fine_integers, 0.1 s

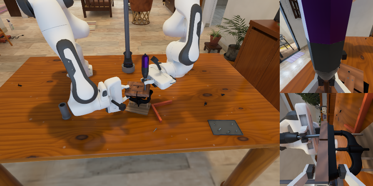R 446 -10 134, -40 92 0, 0 0 -100, 47. L 448 81 202, 41 -91 -11, -91 -40 -10, 11. Camera 1118 3 669, -78 6 -63, 7 100 1
44592,-990,13351,-15461,-3227,3209,4704,44831,8106,20216,15823,-11338,15079,1073

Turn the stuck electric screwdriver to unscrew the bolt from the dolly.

44591,-972,13249,-15493,-3227,3190,4404,44776,8146,20200,15877,-11308,15076,0
